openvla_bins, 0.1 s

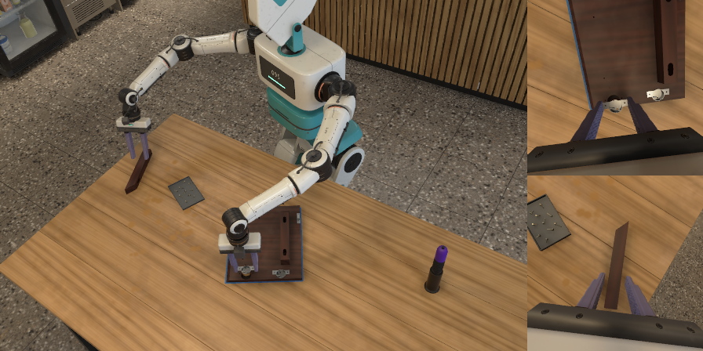R -514 -82 2078, 5 87 50, -98 -5 19, 48. L -59 305 1662, 10 67 74, 99 -5 -9, 56. Base. Camera 1479, -10 -67 -74

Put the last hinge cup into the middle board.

128 128 128 128 128 128 95 128 130 130 128 128 128 92 128 128 128
